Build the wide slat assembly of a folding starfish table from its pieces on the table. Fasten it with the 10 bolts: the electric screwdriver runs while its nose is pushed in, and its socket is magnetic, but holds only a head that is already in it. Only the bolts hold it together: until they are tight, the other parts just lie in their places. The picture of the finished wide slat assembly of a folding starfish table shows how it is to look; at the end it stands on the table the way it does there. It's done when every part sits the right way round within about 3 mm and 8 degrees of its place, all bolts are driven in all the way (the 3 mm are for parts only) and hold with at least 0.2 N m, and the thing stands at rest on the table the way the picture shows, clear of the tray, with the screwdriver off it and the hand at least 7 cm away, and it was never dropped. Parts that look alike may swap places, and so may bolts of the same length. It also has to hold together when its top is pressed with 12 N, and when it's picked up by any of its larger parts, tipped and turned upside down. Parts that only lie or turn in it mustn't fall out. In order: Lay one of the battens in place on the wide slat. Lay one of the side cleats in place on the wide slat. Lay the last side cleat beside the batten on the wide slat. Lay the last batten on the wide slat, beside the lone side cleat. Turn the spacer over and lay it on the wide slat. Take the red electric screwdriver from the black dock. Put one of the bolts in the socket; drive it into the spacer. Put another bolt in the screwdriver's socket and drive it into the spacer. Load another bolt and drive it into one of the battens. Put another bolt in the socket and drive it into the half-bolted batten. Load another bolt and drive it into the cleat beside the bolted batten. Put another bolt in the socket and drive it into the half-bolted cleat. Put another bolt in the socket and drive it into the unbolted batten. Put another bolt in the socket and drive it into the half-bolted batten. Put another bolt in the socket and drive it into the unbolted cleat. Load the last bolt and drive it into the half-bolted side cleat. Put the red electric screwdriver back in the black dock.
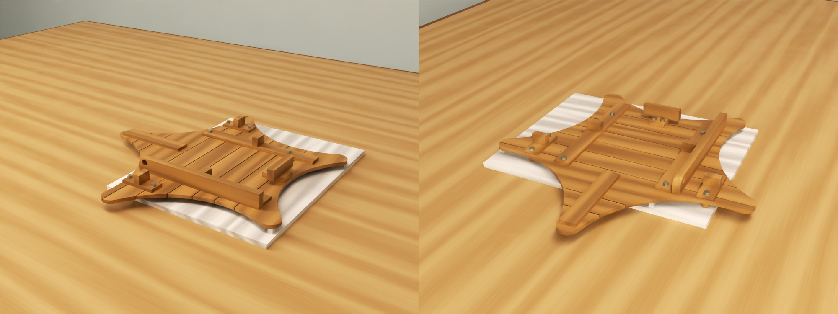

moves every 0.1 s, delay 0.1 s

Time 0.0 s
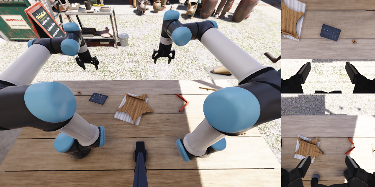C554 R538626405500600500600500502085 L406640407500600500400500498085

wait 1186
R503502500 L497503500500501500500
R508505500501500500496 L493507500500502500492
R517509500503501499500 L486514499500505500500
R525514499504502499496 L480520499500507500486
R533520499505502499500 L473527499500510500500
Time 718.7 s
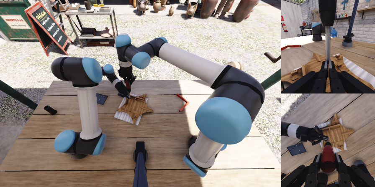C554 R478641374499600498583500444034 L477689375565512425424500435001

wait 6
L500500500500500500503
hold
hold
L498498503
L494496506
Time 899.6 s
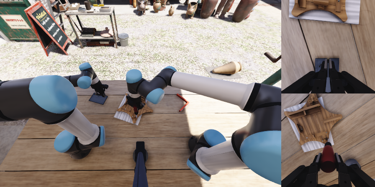C554 R492664338500600498583499444034 L426693382525595483470491405002

L555497490495507487500
L554500490495507486500
L553503491495507486500
L553507490496507486500
L550511491496506486500
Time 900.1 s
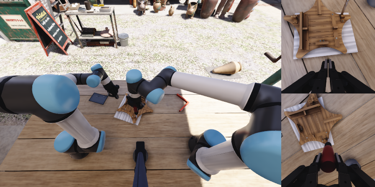C554 R492664338500600498583499444034 L453693377541587471456491411002

L547514491497506486500
L541515490497505487500
L533516490497505488500
L522515493498504490500
L513514495499502493500
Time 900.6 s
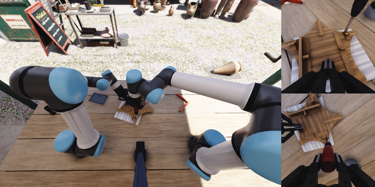C554 R492664338500600498583499444034 L475701372555574461445497417002

L506511496500501496500
L502507498500500498500
L501504500
L500503500
hold
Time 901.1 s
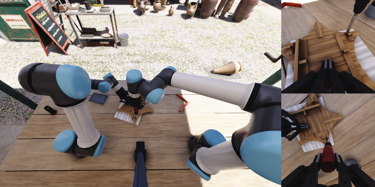C554 R492664338500600498583499444034 L477705371558571460444499417002

hold
L500501500500500500500
hold
hold
hold
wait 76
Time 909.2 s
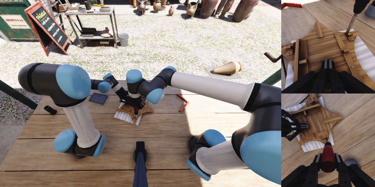C554 R492664338500600498583499444034 L477705371558571460444500417002

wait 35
R501503500
R501501500
R500496500
R500490500
R499481502 L500500500
R498469505 L500498500
